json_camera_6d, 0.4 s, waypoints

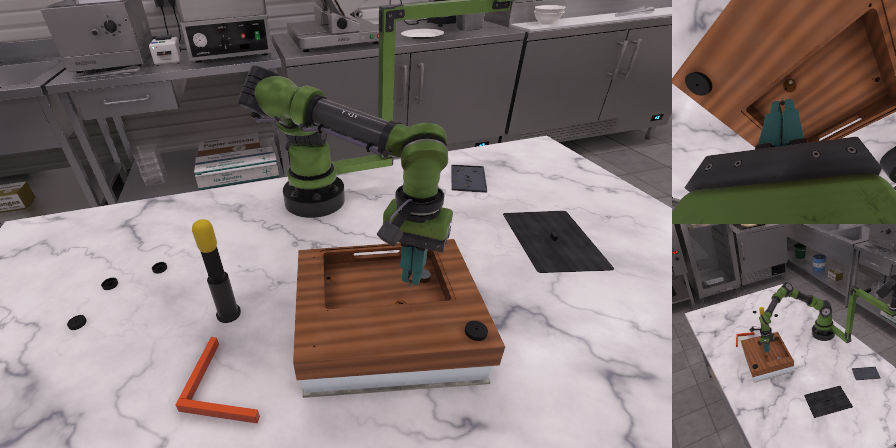R 127 81 656, 4 83 56, -91 -21 37, 6. Camera 592, -5 -81 -58
{"arm": {"position": [0.127, 0.081, 0.656], "rotation": [-0.423, 0.518, -0.744, -0.905, -0.208, 0.370], "gripper": 0.006}}

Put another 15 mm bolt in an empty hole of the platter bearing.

{"arm": {"position": [0.126, 0.110, 0.680], "rotation": [-0.456, 0.514, -0.726, -0.889, -0.231, 0.395], "gripper": 0.004}}
